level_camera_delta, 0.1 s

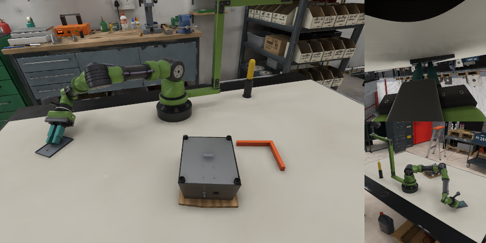R -531 484 615, -9 53 -84, 99 0 -10, 15. Camera 505, -2 56 83, 100 4 0

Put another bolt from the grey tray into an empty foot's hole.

R500502500501500500485
